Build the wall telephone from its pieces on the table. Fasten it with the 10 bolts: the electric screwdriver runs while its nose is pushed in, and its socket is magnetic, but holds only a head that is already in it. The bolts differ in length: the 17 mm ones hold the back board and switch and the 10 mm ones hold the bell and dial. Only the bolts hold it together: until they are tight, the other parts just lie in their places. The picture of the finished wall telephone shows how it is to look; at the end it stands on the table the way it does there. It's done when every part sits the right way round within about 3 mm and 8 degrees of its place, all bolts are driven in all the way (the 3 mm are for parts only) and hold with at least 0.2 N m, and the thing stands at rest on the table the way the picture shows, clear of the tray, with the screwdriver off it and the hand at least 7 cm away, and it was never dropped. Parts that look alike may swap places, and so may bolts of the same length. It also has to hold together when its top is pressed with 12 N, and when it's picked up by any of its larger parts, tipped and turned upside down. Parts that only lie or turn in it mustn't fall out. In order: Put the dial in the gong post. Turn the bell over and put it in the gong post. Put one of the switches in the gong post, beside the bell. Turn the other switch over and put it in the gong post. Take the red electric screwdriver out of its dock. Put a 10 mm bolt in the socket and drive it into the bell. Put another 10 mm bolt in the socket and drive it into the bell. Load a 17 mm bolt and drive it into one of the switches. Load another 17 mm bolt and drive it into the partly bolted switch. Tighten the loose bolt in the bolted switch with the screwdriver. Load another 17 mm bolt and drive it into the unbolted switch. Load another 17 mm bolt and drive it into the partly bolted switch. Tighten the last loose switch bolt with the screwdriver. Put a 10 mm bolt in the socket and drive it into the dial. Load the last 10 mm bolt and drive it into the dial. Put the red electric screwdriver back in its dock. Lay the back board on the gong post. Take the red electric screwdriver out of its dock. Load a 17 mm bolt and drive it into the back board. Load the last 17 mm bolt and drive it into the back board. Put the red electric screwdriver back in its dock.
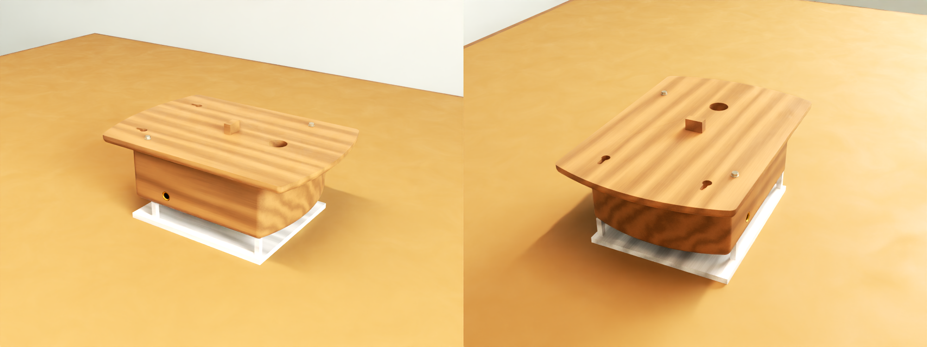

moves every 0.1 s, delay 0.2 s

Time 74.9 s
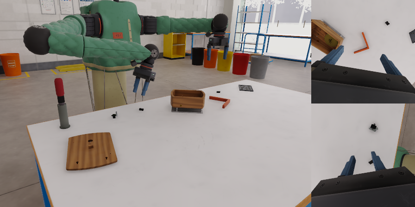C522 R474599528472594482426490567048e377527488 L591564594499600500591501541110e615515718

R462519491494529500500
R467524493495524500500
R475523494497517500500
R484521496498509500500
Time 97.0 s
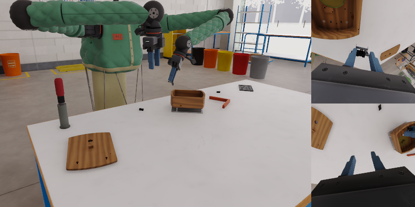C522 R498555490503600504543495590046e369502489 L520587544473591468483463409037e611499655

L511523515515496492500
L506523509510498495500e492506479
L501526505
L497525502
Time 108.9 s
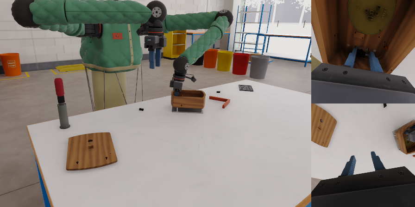C522 R498555489500600499543501590046e371501489 L527619554490600502489501401037e606504638

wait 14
L500499501500500499514
L500499501500500499508
hold
hold
hold
hold
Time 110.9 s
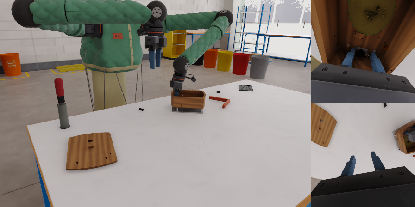C522 R499555489500600499543501590046e371501489 L528619554491600502489501401045e606504637

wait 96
L500498501
L500495501
L500490501
L500482501
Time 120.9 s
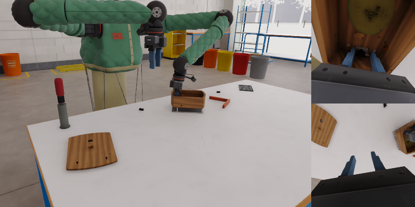C522 R498555489500600499543501590046e371501489 L527619554491600502489501401045e606504637

L499473502
L498467502e500486504
L495465502500500500483
L487472504500501499500
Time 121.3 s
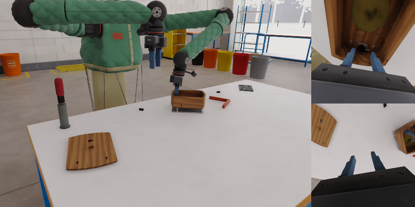C522 R498555489500600499543501590046e371501489 L527610554491600502489501401045e606500640

L479483506500503499500
L469494508499504498500e489496478
L461503510499504498500
L457509511499504498500
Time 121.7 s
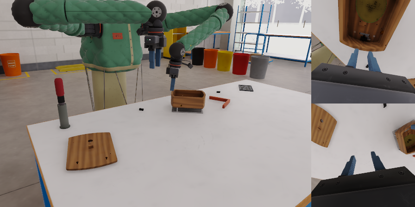C522 R498555489500600499543501590046e371501489 L520600556493600501486500401028e605494640

L455513512499505497500e480507461
L456513512499505497500
L456512511499505498500
L456512512499505498500
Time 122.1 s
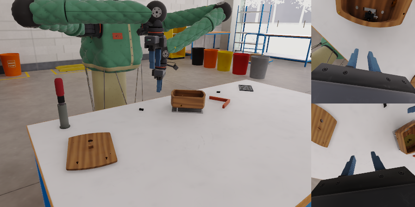C522 R498555489500600499543501590046e371501489 L502605560497600500479500402028e598493625

L459512511499505497500e473510462
L465512510500504498500
L474510508500503499500
L486507506
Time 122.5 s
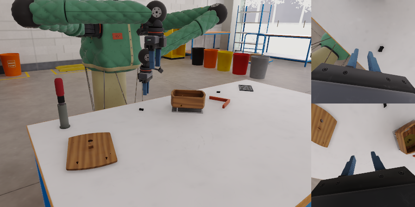C522 R498555489500600499543501590046e371501489 L482611564501600499472500404028e587497608

L493505504
hold
hold
L500499501
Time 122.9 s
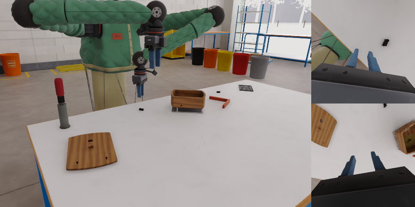C522 R498555489500600499543501590046e372501489 L476615565502600500470500404028e582500601

hold
hold
hold
hold
hold
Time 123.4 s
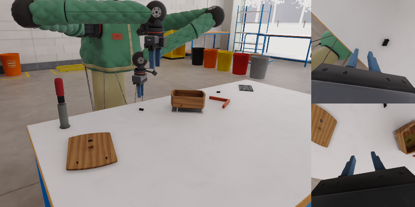C522 R498555489500600499543501590046e371501489 L476615565501600500470500404028e582501601

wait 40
L500499500
L501499494500501500500
L502498486500502500500
L504499474500503500500e495500495
L505501465500503500500
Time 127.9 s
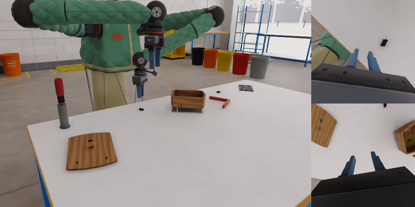C522 R498555489500600499543501590046e371501489 L477615563502600500469500405028e581501601

L505505464500503500500
L505510471500502500500
L504515482499502500500
L502516491
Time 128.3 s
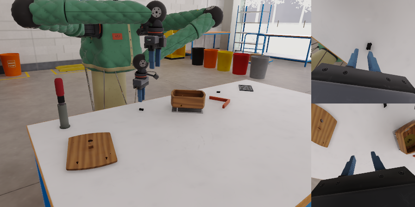C522 R498555489500600499543501590046e371501489 L479617548502600500465501406028e579501598

L500512498e496510495
L500507501
hold
hold
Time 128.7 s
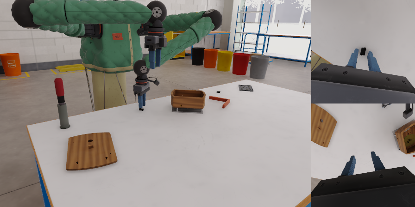C522 R498555489500600499543501590046e371501489 L480623544502600500464500407028e577505595

hold
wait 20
L500500501
L500504501
L499507501500501500500
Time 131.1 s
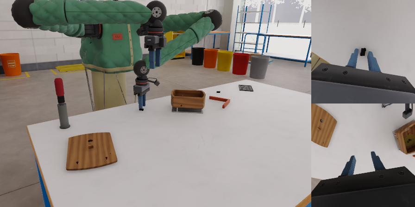C522 R498555489500600499543501590046e371501489 L480624544502600499464500407028e577506595

L499508501
L500507501500501500500
hold
hold
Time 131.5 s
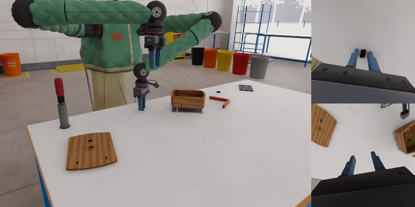C522 R498555489500600499543501590046e371501489 L480627544502600500463500407028e576508595

L500498502500500500480
hold
L500499501
hold
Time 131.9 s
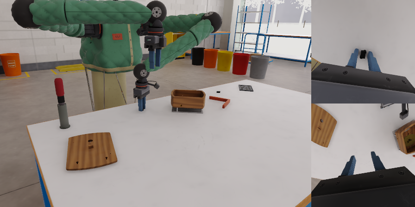C522 R498555489500600499543501590046e371501489 L480628544502600500463500407025e576509594

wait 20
L500496501
L500492501
L502483501500498500500
L506473501500495500500
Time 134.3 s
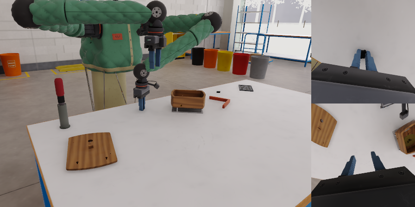C522 R498555489500600499543501590046e371501489 L480627544502600500463500407015e576508595

L515465501500489500500e512480515
L523462502500482500500
L531462501500475500500
L537465501500471500500e523482530
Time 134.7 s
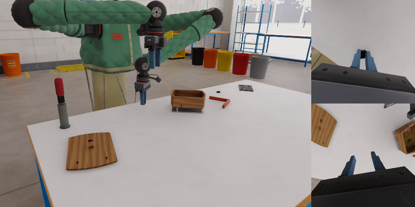C522 R498555489500600499543501590046e371501489 L483617544502600500471500404015e580502599

L538470502500470499500
L538472502500469499500
L537477502500468499500
L537480502500468499500e516492527
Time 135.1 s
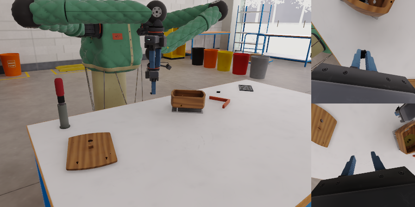C522 R498555489500600499543501590046e371501489 L498602545502600500512500401015e589491612

L536487502500469500500
L538491502500469500500e513498524
L537496502500470499500
L536500502500469499500
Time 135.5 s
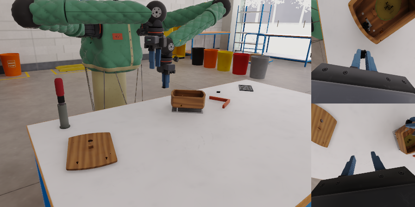C522 R498555489500600499543501590046e371501489 L515594546502600501558500418015e597487626

L536505502500470499500e511507517
L534508502500473499500
L526512501499478500500
L517519501499484500500e504514500
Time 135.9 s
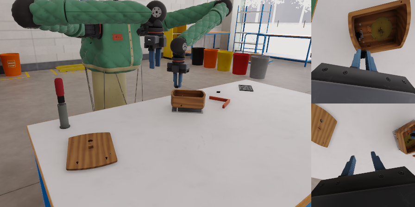C522 R498555489500600499543501590046e371501489 L531594547502600502588499453015e602487636

L509524501500491499500
L502526500
L499526499
L499524499e497518488
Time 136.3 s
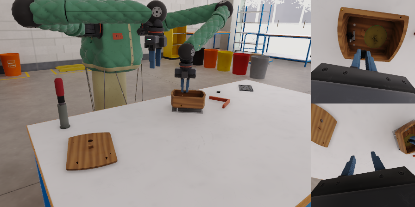C522 R499555489500600499543501590046e371501489 L539603547502600502597499477015e604491639

L499521500
L498517500
L499510500
L500506501
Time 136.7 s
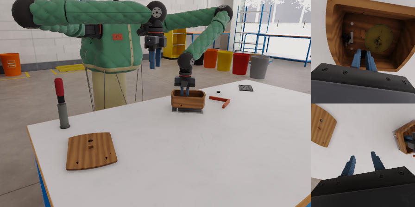C522 R498555489500600499543501590046e371502489 L539614547502600502597499477015e604498635

L500502501
hold
hold
hold
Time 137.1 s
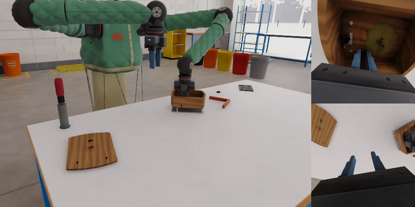C522 R498555489500600499543501590046e371501489 L539618546502600502597499477015e603500634

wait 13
L500500500
hold
L499501500
L499502499e496503492
hold
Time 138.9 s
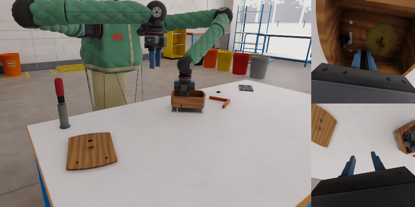C522 R498555489500600499543501590046e371501489 L539618546502600502597499477015e603500634

hold
L500500501
hold
hold
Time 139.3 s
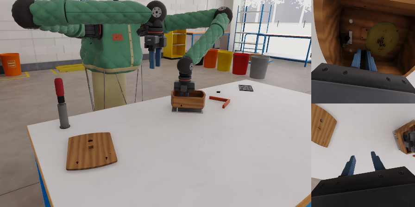C522 R498555489500600499543501590046e371502489 L539619545502600502597499477015e603500633

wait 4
L500499501
L500499501500500500514
L500499501500500500508
hold
hold
hold
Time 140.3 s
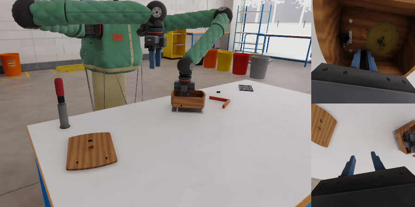C522 R498555489500600499543501590046e371502489 L539619545502600502597499477027e603500633

hold
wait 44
L500496501
L499491501
L499482501
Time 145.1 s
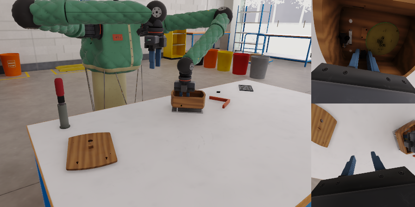C522 R498555489500600499543501590046e371502489 L539619545502600502597499477023e603500633

L500473501
L502466503500499500500e500485506
L504461506500497500500
L508464512500494499503
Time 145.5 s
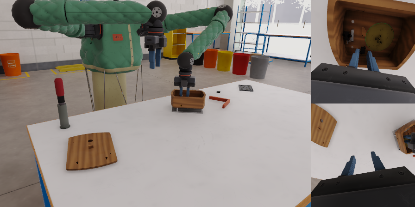C522 R498555489500600499543501590046e371502489 L539610545502600502597499477023e603497635

L515472519500489499500
L521481527499484500500e511493532
L526487533499480500497
L529490538499478499500
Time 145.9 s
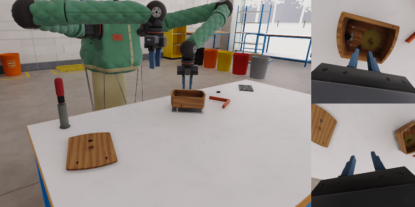C522 R498555489500600499543501590046e371502489 L544597552502600502599498490026e606489644

L530492539499478499500e512501545
L528494538499478499500e513512546
L527496536499478499500e514524549
L529499538499477499500
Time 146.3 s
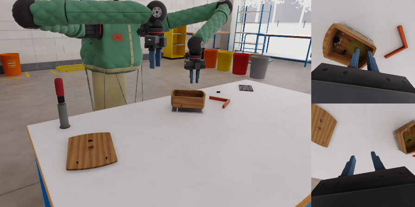C522 R499555490500600499543501590046e371502489 L556593568503600500597497523022e611486666

L530500538499477499500
L529501538499477499500e505520548
L528504538499478499500e503527548
L527507537499478499500
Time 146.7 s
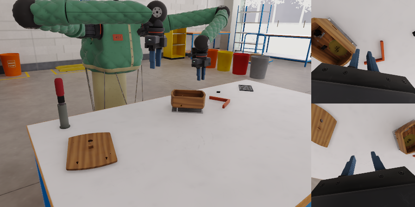C522 R499555490500600499543501590046e371502489 L569593585504600499583497555022e615495690

L528510537499477499500
L528511536499478499500
L528514538499478499500
L528517539499477499500
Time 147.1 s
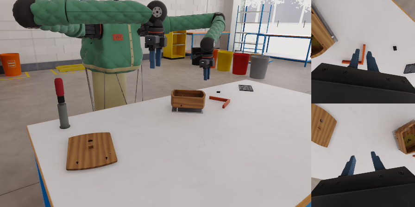C522 R499555490500600499543501590046e371502489 L581597601505600499560498580022e615505715

L527518538499478499500
L527519536499479499500
L527520536499479499500
L526522533499480499500
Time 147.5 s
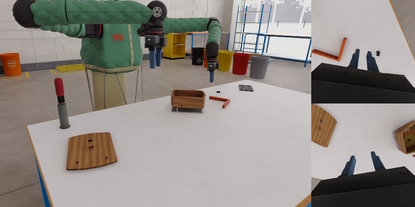C522 R499555490500600499543501590046e371502489 L593605618506600499529499596022e610513736

L520522526500484499500
L514522518500489499500
L508521510500494500500
L503516504500497500500
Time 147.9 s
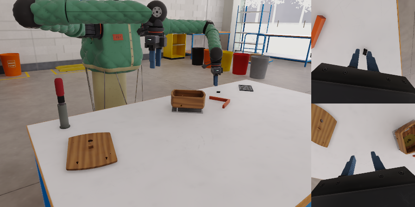C522 R499555490500600499543501590046e371502489 L603616631507600500502500600022e604519750

L500510502
L499504501
L499500500
hold
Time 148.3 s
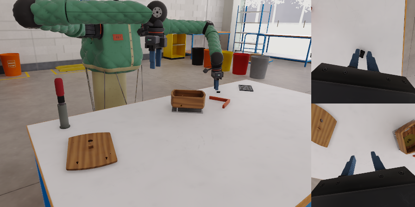C522 R499555490500600499543501590046e371502489 L605623633507600500498500600022e604520750

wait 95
L499497501
L499494500500501500500
L499491500500502501506
L500488500500504503500
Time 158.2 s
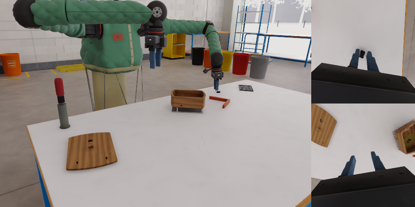C522 R499555490500600499543501590046e371502489 L605623633507600500498500600022e604520750

L502489501500506505500
L503495501500506505500
L502502501500505504500
L500509501500503503500
